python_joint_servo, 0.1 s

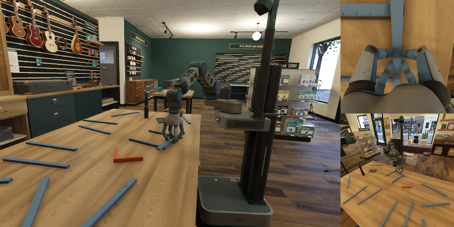R joints 34 -89 54 75 0 51 -53, 477 296 27, 0 0 -100, -30 95 0, 30, tips 0 -25 156, 24 0 157, 0 24 157, -25 0 157. Torso joints 562. Base. Camera 474 1295 398, 2 -98 -21, -100 -3 4
arm.servo_j([0.602, -1.550, 0.941, 1.306, -0.001, 0.893, -0.930])
arm.gripper.move(0.030)
arm.move_thumb(0.000, -0.025, 0.156)
arm.move_index(0.024, 0.000, 0.157)
arm.move_middle(0.000, 0.024, 0.157)
arm.move_ring(-0.025, 0.000, 0.157)
torso.move(0.562)
base.move(0.000, 0.000, 0.000)

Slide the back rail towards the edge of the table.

arm.servo_j([0.614, -1.611, 0.912, 1.357, -0.002, 0.870, -0.968])
arm.gripper.move(0.016)
arm.move_thumb(0.000, -0.010, 0.149)
arm.move_index(0.000, -0.001, 0.144)
arm.move_middle(0.000, -0.001, 0.143)
arm.move_ring(0.001, -0.001, 0.143)
